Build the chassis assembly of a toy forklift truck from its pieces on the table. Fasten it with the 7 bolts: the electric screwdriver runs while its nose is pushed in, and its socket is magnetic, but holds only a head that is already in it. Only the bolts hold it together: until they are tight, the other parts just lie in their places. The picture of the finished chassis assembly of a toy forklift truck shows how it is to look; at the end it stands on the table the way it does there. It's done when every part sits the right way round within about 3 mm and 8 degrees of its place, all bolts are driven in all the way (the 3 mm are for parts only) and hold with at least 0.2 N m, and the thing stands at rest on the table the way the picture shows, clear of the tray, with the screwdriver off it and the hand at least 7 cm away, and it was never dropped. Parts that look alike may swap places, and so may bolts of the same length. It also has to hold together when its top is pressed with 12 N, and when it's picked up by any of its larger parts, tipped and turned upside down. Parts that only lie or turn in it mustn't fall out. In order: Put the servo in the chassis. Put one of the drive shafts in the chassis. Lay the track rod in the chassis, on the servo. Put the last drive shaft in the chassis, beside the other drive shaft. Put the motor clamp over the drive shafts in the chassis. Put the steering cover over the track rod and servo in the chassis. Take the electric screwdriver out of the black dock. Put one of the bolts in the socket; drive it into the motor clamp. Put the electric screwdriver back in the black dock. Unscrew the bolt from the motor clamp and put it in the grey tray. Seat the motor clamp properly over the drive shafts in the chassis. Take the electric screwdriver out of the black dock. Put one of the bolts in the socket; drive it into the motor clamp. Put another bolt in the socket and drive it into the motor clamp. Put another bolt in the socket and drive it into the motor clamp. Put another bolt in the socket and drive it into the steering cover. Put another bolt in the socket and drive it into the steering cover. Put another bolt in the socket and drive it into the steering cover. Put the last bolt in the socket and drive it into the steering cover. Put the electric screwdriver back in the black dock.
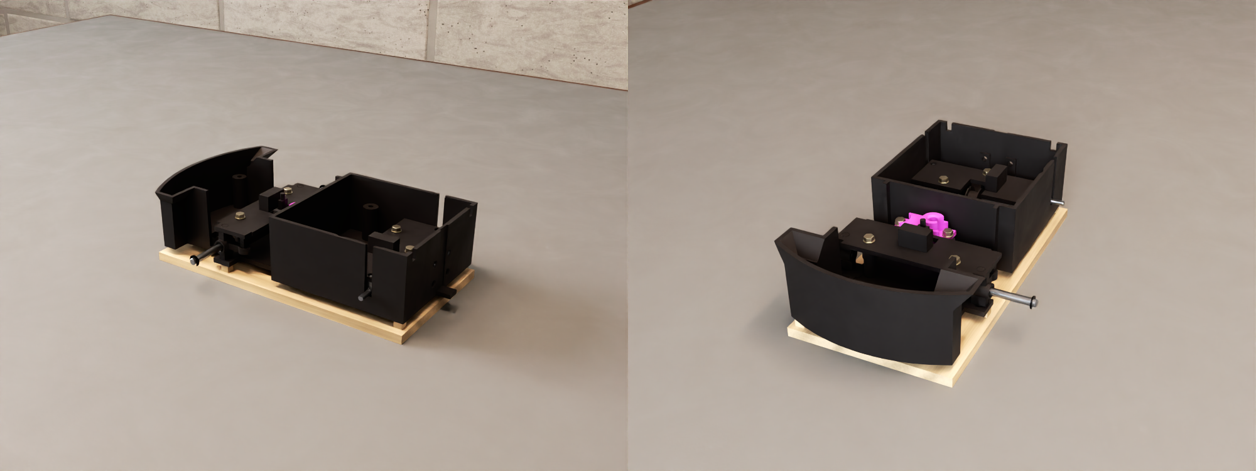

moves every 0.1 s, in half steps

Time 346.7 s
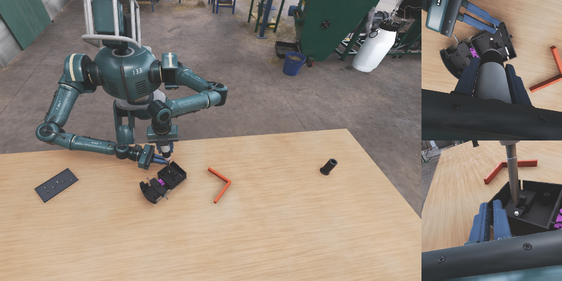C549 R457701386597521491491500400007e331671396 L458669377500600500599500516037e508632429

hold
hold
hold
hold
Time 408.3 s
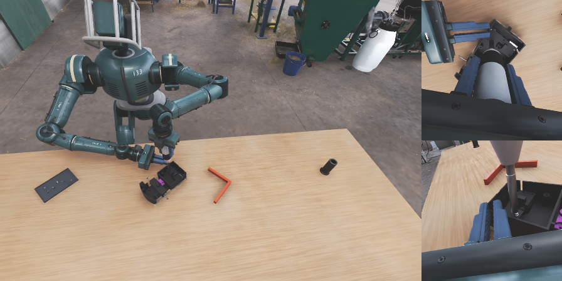C549 R457701386598520491491500400007e331672396 L458673378500600500594500465037e509625432

hold
hold
hold
hold
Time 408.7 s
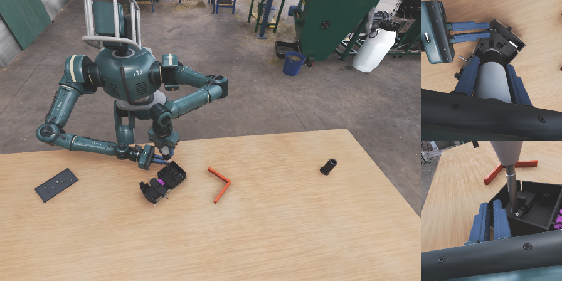C549 R457701386598520491491500400007e331672396 L458673378500600500594500465037e509625432

hold
hold
hold
hold
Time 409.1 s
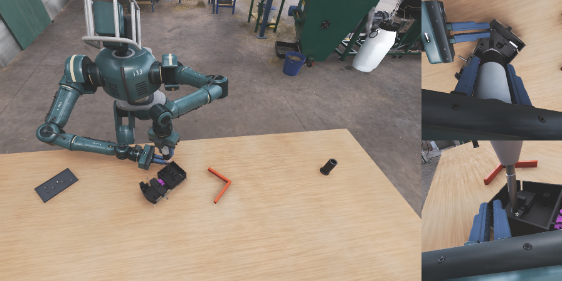C549 R457701386598520491491500400007e331672396 L458673378500600500594500465037e509625432

hold
hold
hold
hold
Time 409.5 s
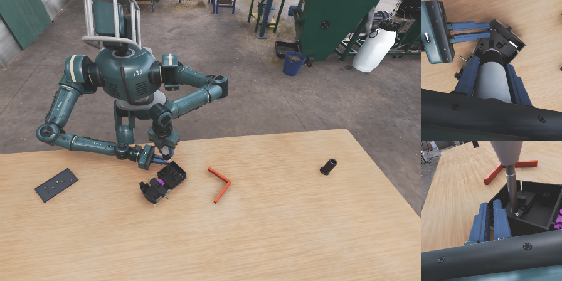C549 R457701386598520491491500400007e331672396 L458673378500600500594500465037e509625432

hold
hold
hold
hold
